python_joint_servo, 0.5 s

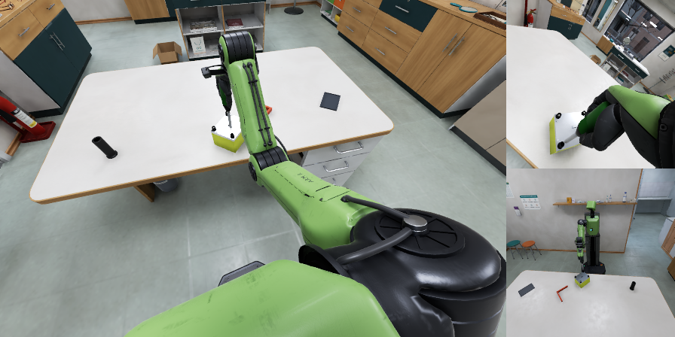R joints 51 0 88 -102 -1, 666 -152 1039, 0 -1 -100, 100 2 0, 28, tips 16 23 124, 24 66 125, 5 65 125, -10 43 56. Torso joints 691. Base. Head -22 56. Camera 117 -28 1434, 52 -21 -83, -38 -93 0
arm.servo_j([0.888, -0.007, 1.529, -1.775, -0.019])
arm.gripper.move(0.028)
arm.move_thumb(0.016, 0.023, 0.124)
arm.move_index(0.024, 0.066, 0.125)
arm.move_middle(0.005, 0.065, 0.125)
arm.move_ring(-0.010, 0.043, 0.056)
torso.move(0.691)
base.move(0.000, 0.000, 0.000)
head.move(-0.385, 0.977)

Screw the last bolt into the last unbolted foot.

arm.servo_j([0.889, 0.016, 1.518, -1.760, 0.003])
arm.gripper.move(0.013)
arm.move_thumb(0.019, 0.056, 0.113)
arm.move_index(0.021, 0.048, 0.119)
arm.move_middle(0.006, 0.050, 0.119)
head.move(-0.385, 0.975)
